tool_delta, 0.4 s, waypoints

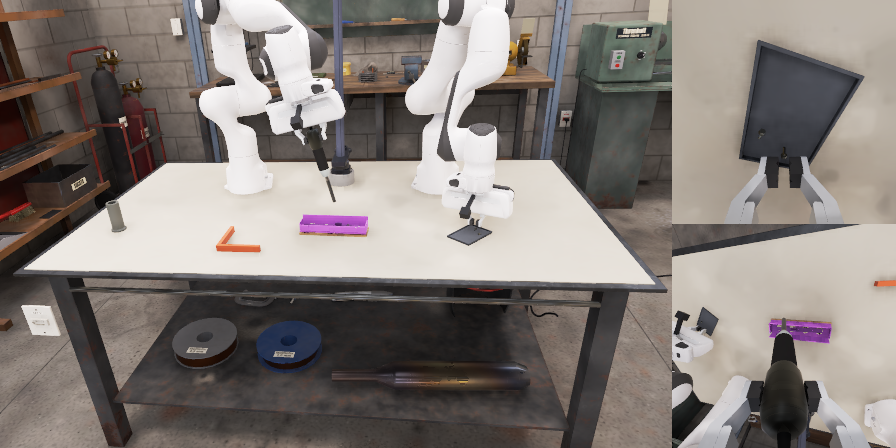R -78 352 1281, 23 97 -4, -95 24 19, 35. L 380 639 1310, 0 100 0, -83 0 55, 9. Camera 674, -2 43 90, 100 5 0

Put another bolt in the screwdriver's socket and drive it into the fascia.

R500500499500500500465 L502500501500500500510
